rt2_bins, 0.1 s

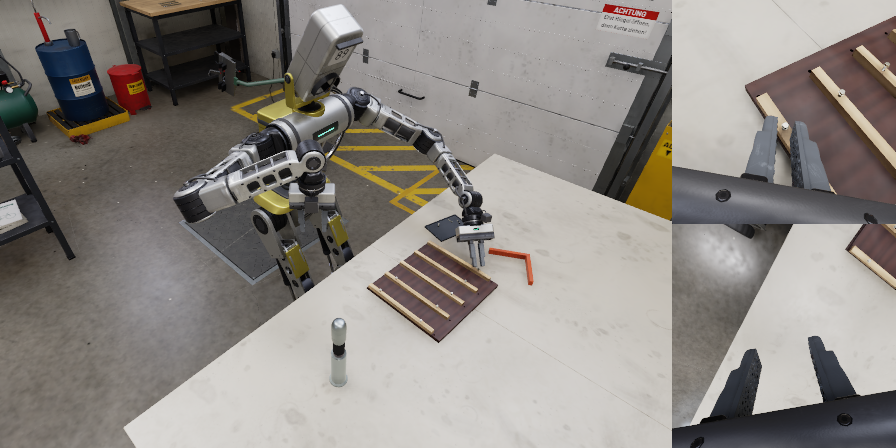R 329 -291 308, 0 0 -100, 76 65 0, 44. L 633 149 46, 55 -52 -65, -74 -67 -9, 14. Base. Camera 929 -897 1011, -51 59 -63, 76 65 0

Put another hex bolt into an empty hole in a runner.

0 128 128 128 128 128 128 152 123 131 136 135 132 128 216 128 128 128
